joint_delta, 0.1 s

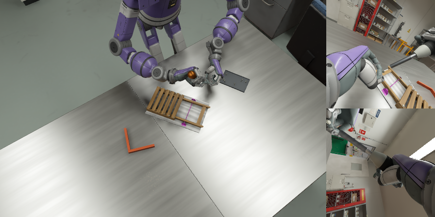R joints 18 30 -8 110 -29 21 -1, 532 -168 246, 100 5 0, -4 85 53, 0, tips 36 63 103, 20 36 70, 6 35 69, -9 32 63. L joints 52 32 -72 104 -29 -30 142, 471 -78 104, 20 -88 -44, -98 -19 -8, 0, tips 17 -42 105, 19 -52 109, 6 -45 64, -10 -43 57. Torso joints 457. Base. Camera 899 -590 1100, -39 22 -89, 55 84 -3

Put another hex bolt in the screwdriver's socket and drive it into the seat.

R502489492490496503493500t499502499i501509486m500510488r499512490 L501501497502495497510500t501498500i501505496m500500501r500501502
